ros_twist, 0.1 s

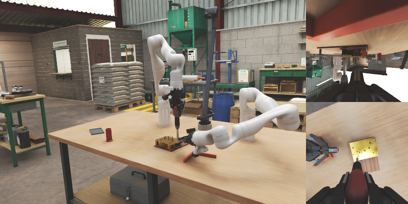R 399 27 975, 3 0 -100, -34 -94 -1, 35. L 482 111 846, -33 -90 -29, 94 -34 0, 0. Camera 1568 829 1297, -75 -63 -18, -64 77 -5

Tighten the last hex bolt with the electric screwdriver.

right_twist: {linear: {x: -0.041, y: 0.062, z: 0.055}, angular: {x: 0.00, y: 0.00, z: 0.00}}
right_gripper: {position: 0.026}
left_twist: {linear: {x: 0.000, y: 0.000, z: 0.000}, angular: {x: 0.00, y: 0.00, z: 0.00}}
left_gripper: {position: 0.000}
